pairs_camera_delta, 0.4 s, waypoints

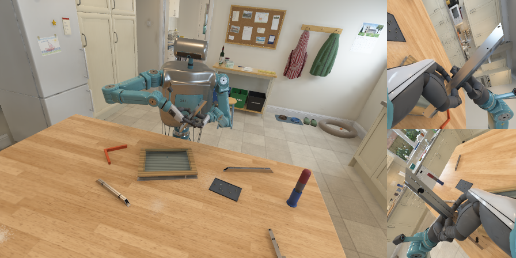R -3 -70 1091, 84 3 54, 26 85 -45, 12, tips 17 28 106, 18 64 109, 6 45 63. L -27 -57 1103, -93 -20 -31, -5 -78 63, 10, tips 19 -29 107, 18 -63 109, 7 -45 63. Base. Camera 1501, 10 -87 -48

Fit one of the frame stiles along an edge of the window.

R: position x=+1 y=+0 z=+0 rotation rx=+0.0 ry=+0.1 rz=+0.1 grip=-12 thumb thumb_x=+0 thumb_y=+7 thumb_z=-3 index index_x=+2 index_y=-12 index_z=-6 middle middle_x=+0 middle_y=+0 middle_z=+0 | L: position x=-1 y=+0 z=+0 rotation rx=+0.0 ry=+0.0 rz=-0.1 grip=+5 thumb thumb_x=-1 thumb_y=+4 thumb_z=+0 index index_x=-1 index_y=-4 index_z=-1 middle middle_x=+0 middle_y=+0 middle_z=+1
